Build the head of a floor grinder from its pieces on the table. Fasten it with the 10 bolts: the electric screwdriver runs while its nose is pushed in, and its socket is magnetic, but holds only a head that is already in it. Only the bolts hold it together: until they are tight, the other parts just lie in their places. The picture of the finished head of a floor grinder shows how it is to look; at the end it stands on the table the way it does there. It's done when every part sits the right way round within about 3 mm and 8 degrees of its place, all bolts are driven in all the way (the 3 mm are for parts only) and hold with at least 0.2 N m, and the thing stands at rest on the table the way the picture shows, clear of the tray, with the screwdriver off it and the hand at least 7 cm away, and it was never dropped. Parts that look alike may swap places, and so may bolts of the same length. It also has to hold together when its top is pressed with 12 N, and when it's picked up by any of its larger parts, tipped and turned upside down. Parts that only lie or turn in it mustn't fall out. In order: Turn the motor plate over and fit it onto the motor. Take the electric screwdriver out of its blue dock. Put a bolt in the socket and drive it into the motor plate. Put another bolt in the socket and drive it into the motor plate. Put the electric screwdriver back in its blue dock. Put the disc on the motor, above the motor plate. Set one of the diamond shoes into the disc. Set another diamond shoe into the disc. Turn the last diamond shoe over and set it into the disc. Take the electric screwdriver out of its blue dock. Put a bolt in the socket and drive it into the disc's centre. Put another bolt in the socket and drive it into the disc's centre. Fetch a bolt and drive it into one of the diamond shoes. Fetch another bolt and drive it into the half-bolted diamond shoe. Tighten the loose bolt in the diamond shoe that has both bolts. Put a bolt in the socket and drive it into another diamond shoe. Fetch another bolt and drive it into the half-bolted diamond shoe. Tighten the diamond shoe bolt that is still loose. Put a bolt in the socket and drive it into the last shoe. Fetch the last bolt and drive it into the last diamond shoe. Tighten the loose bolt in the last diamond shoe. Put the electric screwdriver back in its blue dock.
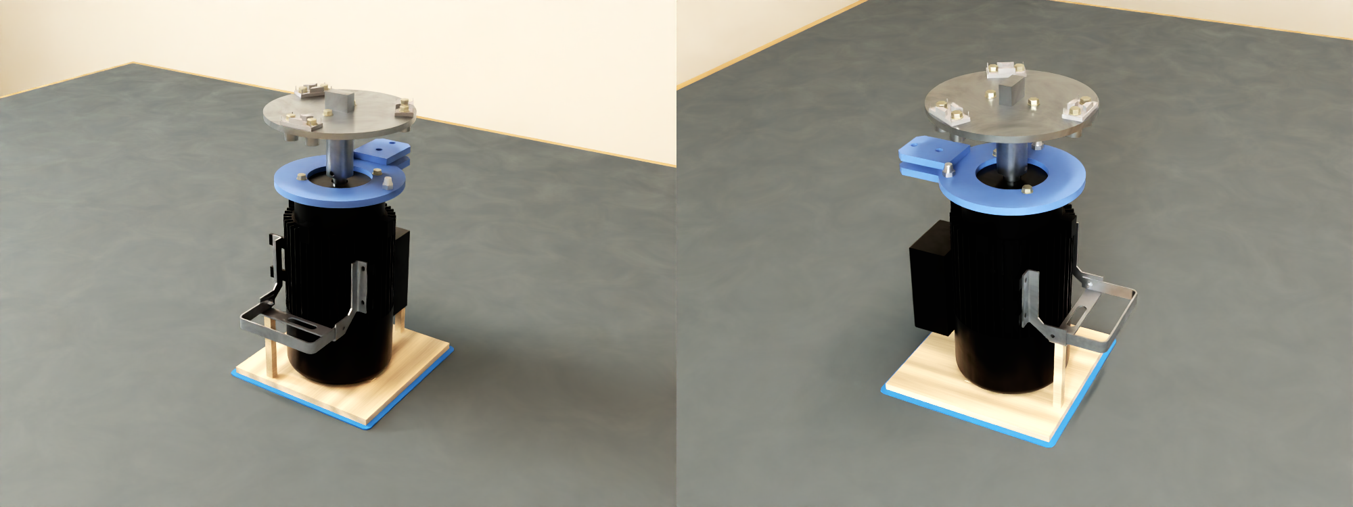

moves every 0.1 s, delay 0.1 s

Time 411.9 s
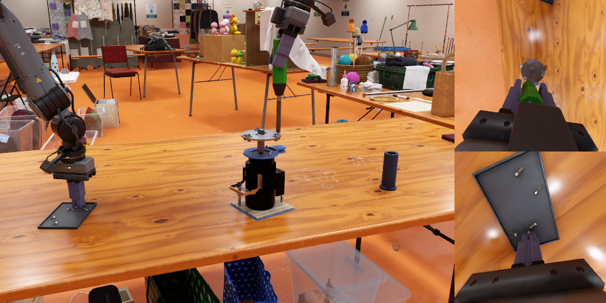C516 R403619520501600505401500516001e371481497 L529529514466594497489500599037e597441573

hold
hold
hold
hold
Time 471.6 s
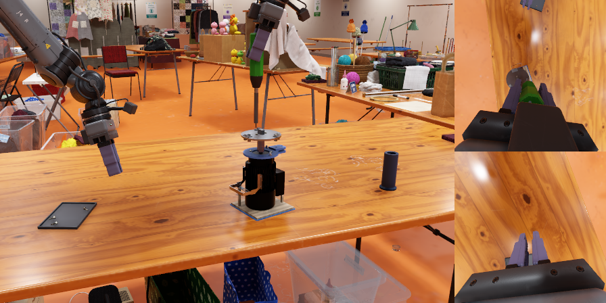C516 R431592504524596483508481402013e375468477 L516526527466594497490499599037e597442574

R469510491502498518500
R468510491502497518500
R469510491502497518500
R470509492503498518504
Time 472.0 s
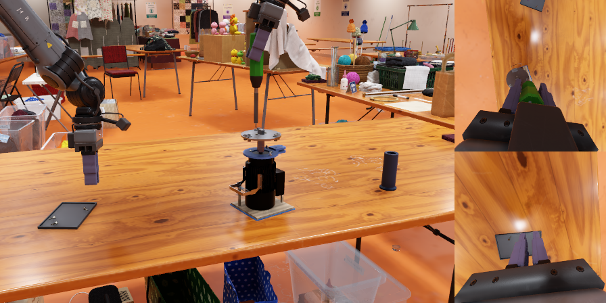C516 R416596500498599486516486402013e377467475 L516526527466594497490499599037e597443574

R470509492503498517500
R470509492504498517500
R469515492504499516500
R470522492503499513493
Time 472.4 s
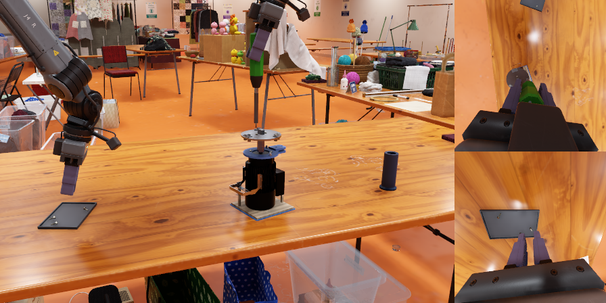C516 R402600496472595490522496403017e381471475 L516526527466594497490499599037e597443574

R477526494502499508500
R487528496501499503492
R495522498500500500500
R499514500
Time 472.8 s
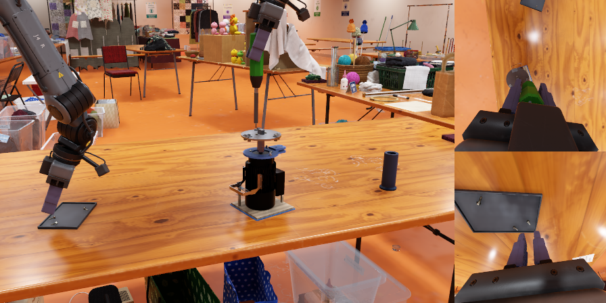C516 R392611493460591492524502403010e388479478 L516526527466594497490499599037e597443574

R499507500
hold
hold
hold
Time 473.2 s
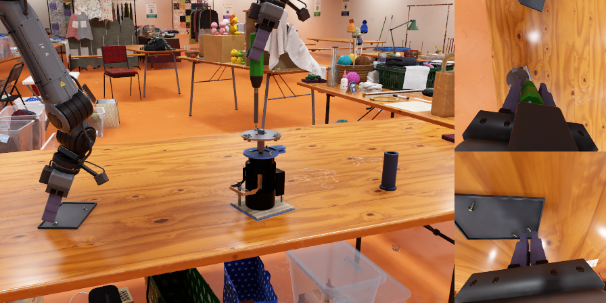C516 R392615493461592492523502403009e390481480 L516526527466594497490499599037e597443574

hold
hold
hold
hold
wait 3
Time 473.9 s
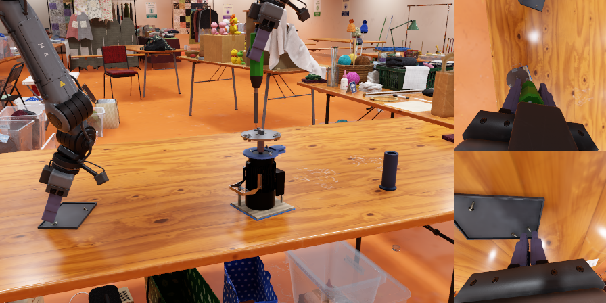C516 R392615493461592492523502403009e390481480 L516526527466594497490499599037e597443574

hold
hold
hold
hold
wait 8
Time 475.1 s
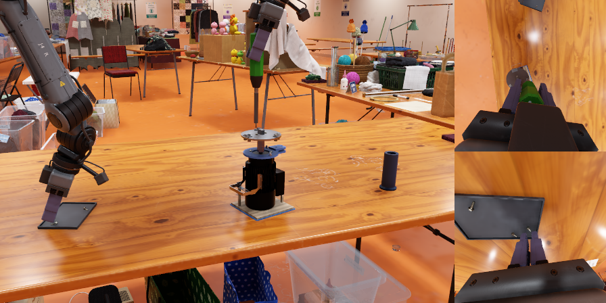C516 R392615493461592492523502403009e390481480 L516526527466594497490499599037e597443574

hold
hold
hold
L500500500
L500501500
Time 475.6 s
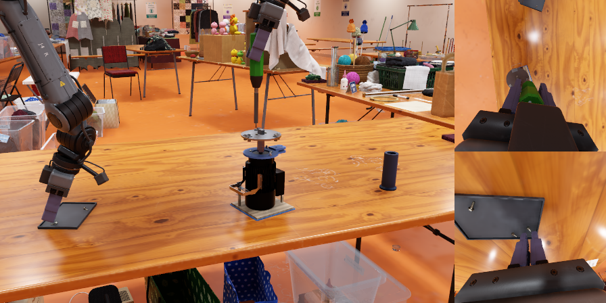C516 R392615493461592492523502403009e390481480 L516526527466594497490499599037e597443574

L500501500
hold
L500500500
L500501500
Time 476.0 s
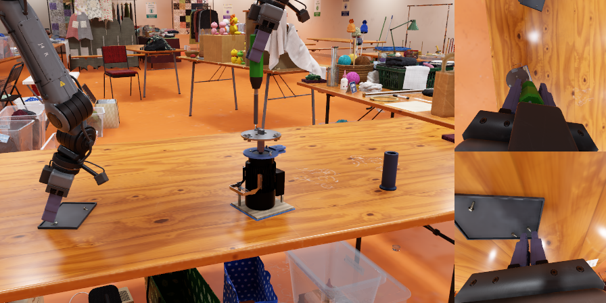C516 R392615493461592492523502403009e390481480 L516527527466594497490499599037e597443574

L501502500
L501502500
hold
hold
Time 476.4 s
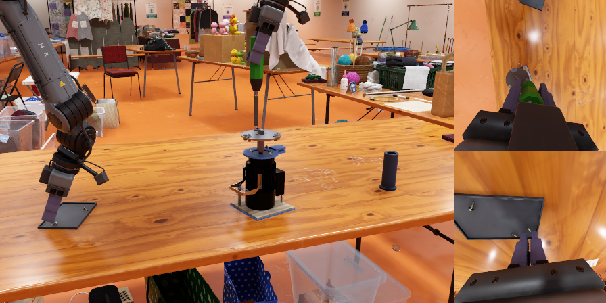C516 R392615493461592492523502403009e390481480 L516528527466594497490499599037e597444574

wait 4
L500500500
L500501499
hold
L500500500
L500501500
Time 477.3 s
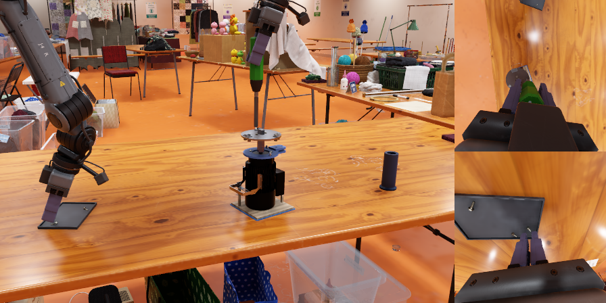C516 R392615493461592492523502403009e390481480 L516528527466594497489499599037e596444574

L500501500
hold
hold
hold
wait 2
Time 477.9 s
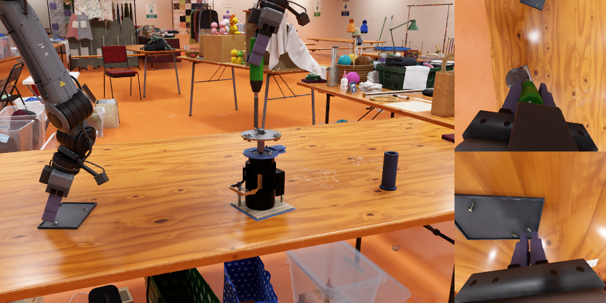C516 R392615493461592492523502403009e390481480 L516529527466594497490499599037e596444574

L500499501
L500498501
hold
hold
L500500500
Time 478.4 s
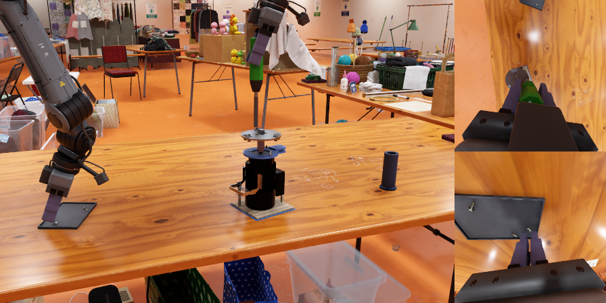C516 R392615493461592492523502403009e390481480 L516528527466594497490499599037e596444574

L500501500
hold
hold
hold
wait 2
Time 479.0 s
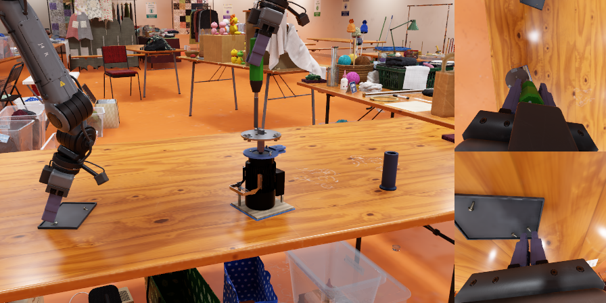C516 R392615493461592492523502403009e390481480 L516529527466594497490500599037e596444574

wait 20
L500500500
R500502500 L500501500
R500504500 L500503500
R500504501 L500504500
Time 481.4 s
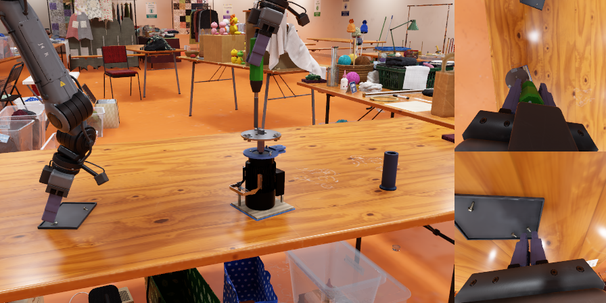C516 R392615493461592492523502403009e390481480 L516529527466594497490499599037e596444574

R500503501 L500504500
R500502500 L500504500
R500502500
hold
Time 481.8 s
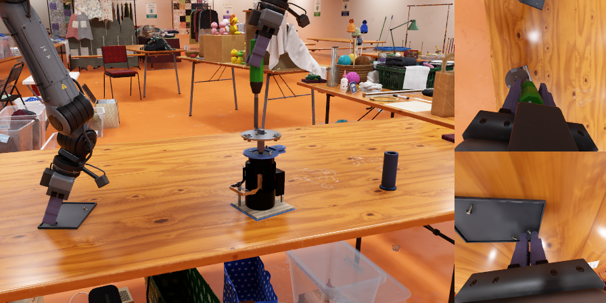C516 R392617493461592492523502403009e391482481 L516530527466594497490499599037e596445574

hold
R500500500500500500503
R500500500500500500503
R500500500500500500503
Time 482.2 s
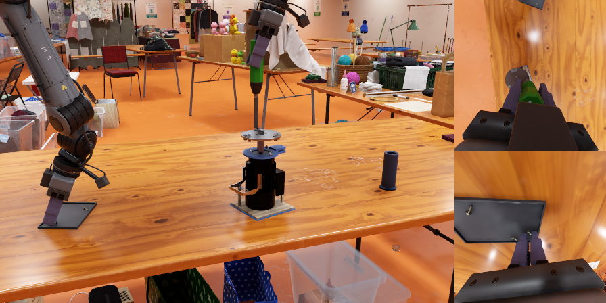C516 R392617493461592492523502403009e392482481 L516530527466594497490499599037e596445574

R499500500500500500503
R499500500500500500503
R500500500500500500495
hold
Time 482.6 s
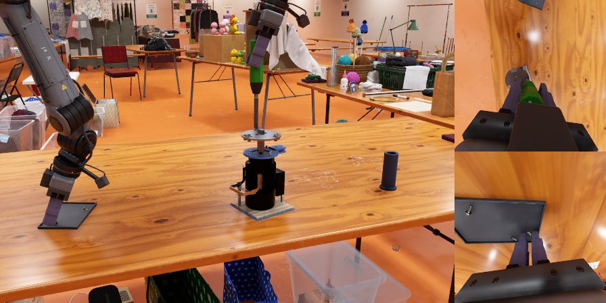C516 R392617493461592492523502403012e392482481 L516530527466594497490499599037e596445574

hold
hold
L500503500
hold
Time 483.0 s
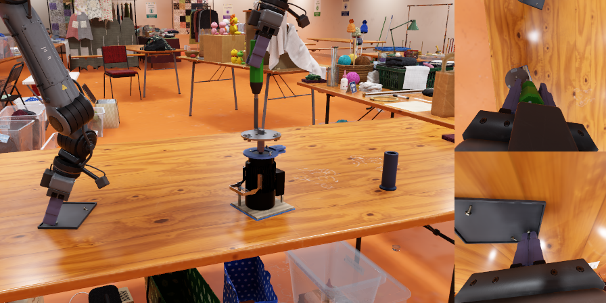C516 R392617493461592492523502403004e392482481 L516530527466594497490499599037e596445574

hold
hold
R500501501501500497500 L500500500
R500501501501500493500 L500498500e501496499
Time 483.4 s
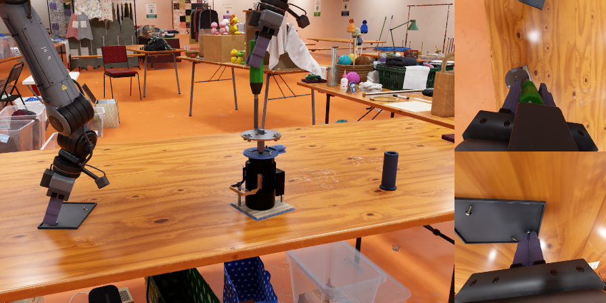C516 R392617493461592492523502403004e392482481 L516530527466594497490499599037e596445574

R500500501502500491500
R501501501502500490500
R502501501502500490500
R501501502502500490500
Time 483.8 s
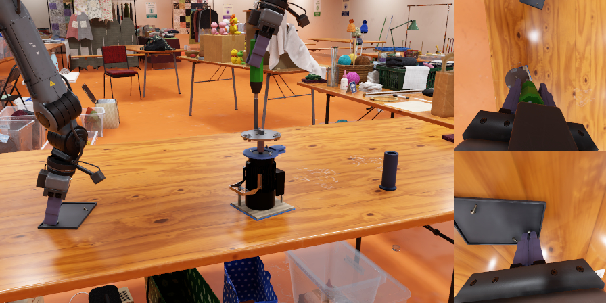C516 R392618494472596494524501403004e387479480 L516529527466594497490499599037e596444574

R501502501503500487500
R500502501504500484500
R500501500502500489500
R501501500
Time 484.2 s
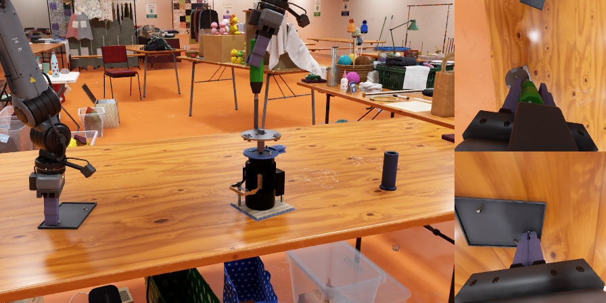C516 R393619494492600499524501403004e381476480 L516529527466594497489499599037e596444574

R503502500
hold
R500501500
R500500500500500500495
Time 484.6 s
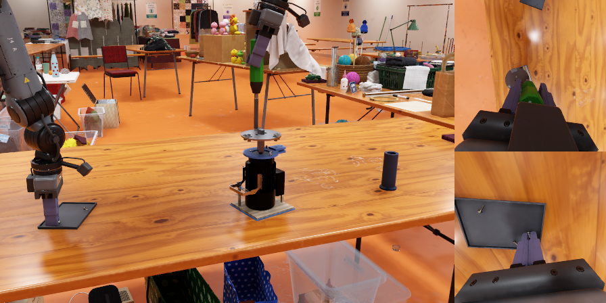C516 R393619494495600499524500403004e380476480 L516529527466594497489499599037e596444574

hold
hold
hold
hold
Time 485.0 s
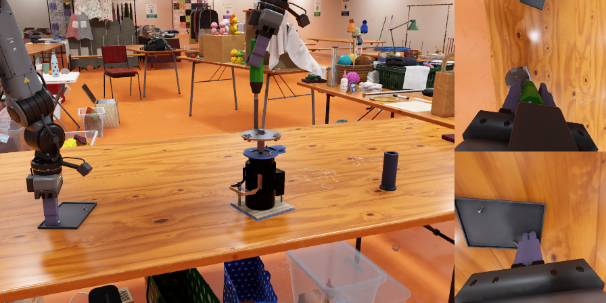C516 R393619494495600499524500403001e380476480 L516529527466594497490499599037e596444574

hold
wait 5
L500499500
R500496500 L500496500
R503490501 L500492500
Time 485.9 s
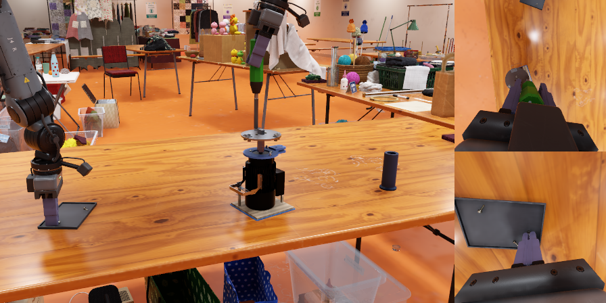C516 R393619494495600499524500403001e380476480 L516529527466594497490499599037e596444574

R512486503501500498500 L500487500
R523484505502499496500 L499484499
R532483508504498492500 L494481497
R537483509506498487500 L486480494
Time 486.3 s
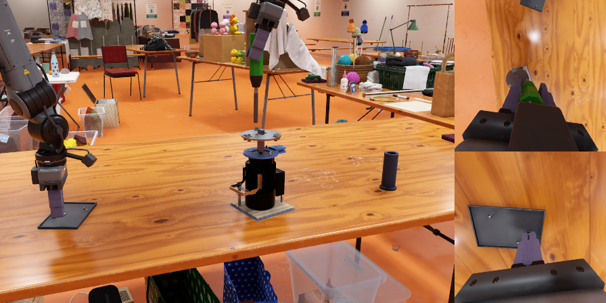C516 R399613496498600501525501403001e378472478 L516525527466594497489500599037e597442574

R537484509508497485500 L474484490
R538484509508497484500 L465488488
R538483510507497484500 L465490488
R538483511507497484500 L470491490e482498470
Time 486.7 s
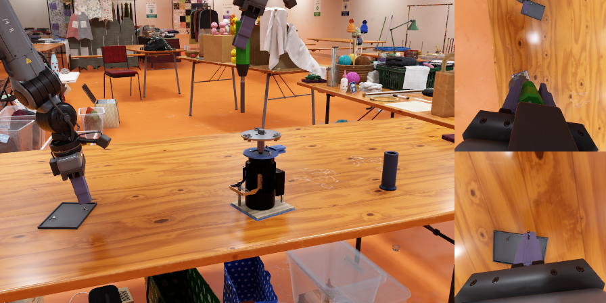C516 R415606500519598511529505405001e376468476 L505518524466594497489499599037e592441562

R538483510507497484500 L480493493
R539483509507497484500 L489496495
R539483510507498483500 L495498498
R538482510506498483500
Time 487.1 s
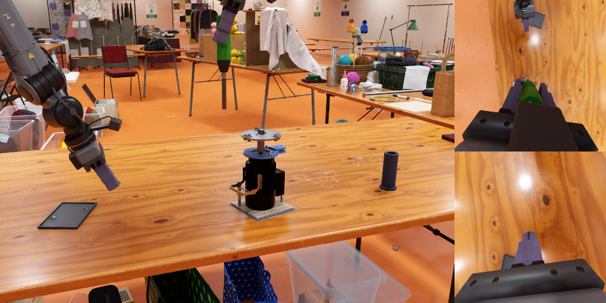C516 R433598504541588523535508407001e376467475 L495515520466594497489499599037e586440552

R537482510506497484500
R537481509506498484500
R536481508506498483500
R535481509506498483500
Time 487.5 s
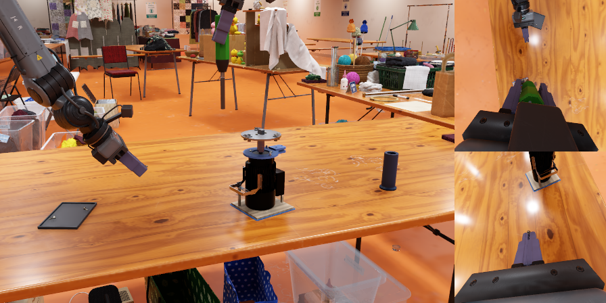C516 R450590509561573532540507409001e378469476 L495515520466594497489499599037e586440552

R537481509506498483500
R537481509505499483500
R536480509505499483500
R535480510506499484500
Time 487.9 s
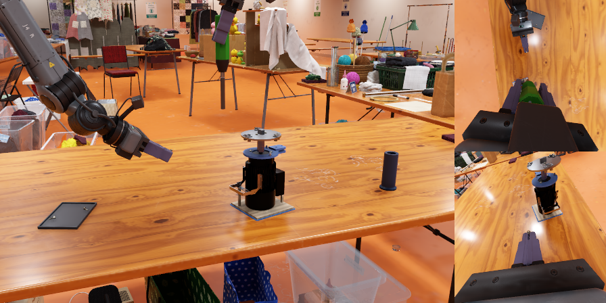C516 R466581513576551539544503410001e383474477 L495515520466594497489499599037e586440552

R536480509506499484500
R536480508505499484500
R535481509504500486500
R533482510503500489500
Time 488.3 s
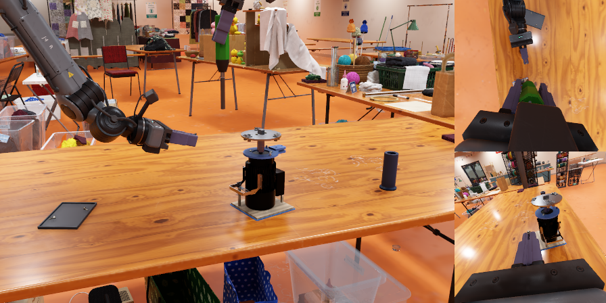C516 R482572517585527544546499411001e389481481 L495515520466594497490499599037e586440552

R529484509502500494500
R524488508
R517492506
R510496505
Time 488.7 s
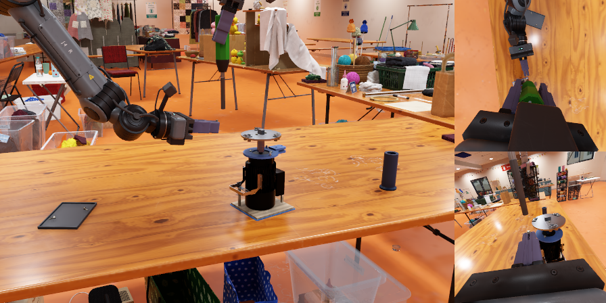C516 R495565521588517545546498411001e395484482 L495515520466594497490500599037e586440552

R504498502
hold
hold
R500500500500500499500
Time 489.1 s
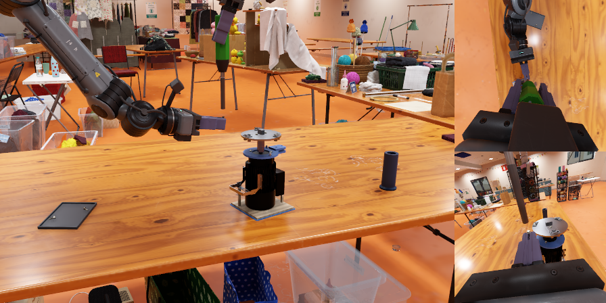C516 R498564522588517545546498411001e396484482 L495515520466594497490499599037e586440552

hold
hold
R500500500
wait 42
L500501500
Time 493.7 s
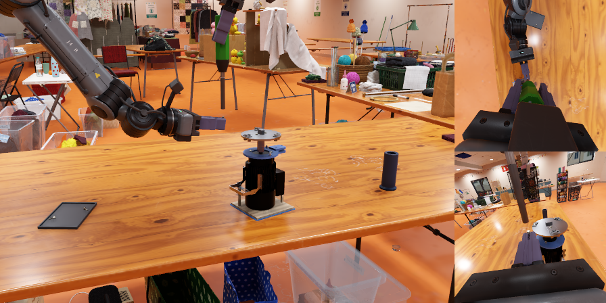C516 R498564522588516545546497411001e396485482 L495515520466594497489499599037e586440552

L501505499
L501507499
L500506500
L500505500
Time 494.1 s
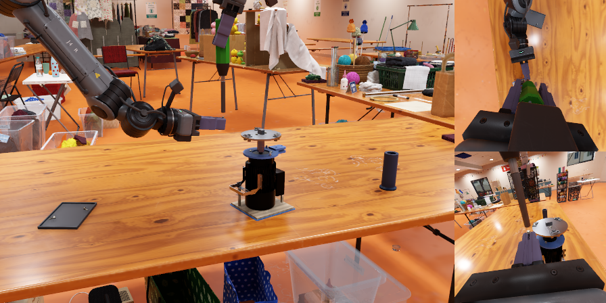C516 R498564522588516545546497411001e396485482 L495518520466594497489500599037e585442552

L500504500
R500499500 L501502500
L501501500
L500501500
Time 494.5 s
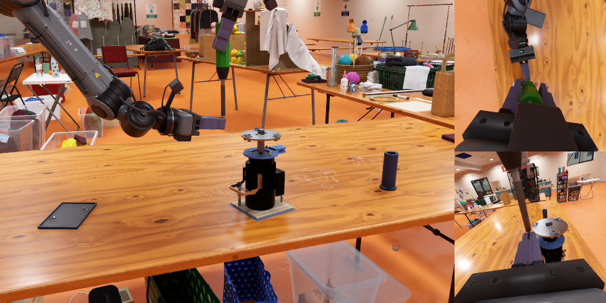C516 R498564522588516545546497411001e396485482 L495520520466594497490499599037e585443553

L500502500
L500502500
L501503500
L501504500
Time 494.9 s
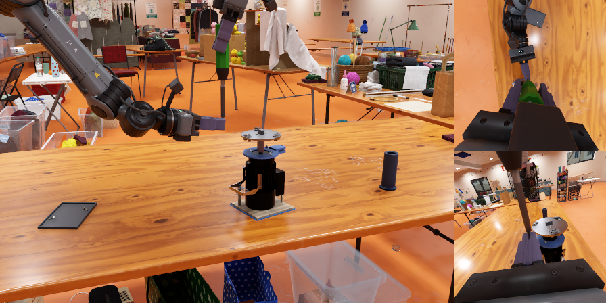C516 R498564522588517545546497411001e396485482 L495520520466594497490500599037e585443553

L500504500
L500504500
L500504500
R500498500 L500504500
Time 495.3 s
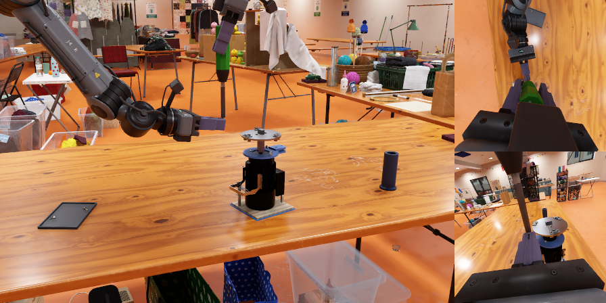C516 R498564522588517545546497411001e396485482 L495521520466594497489499599037e585444553

hold
L500501500
L500498500
L500497500
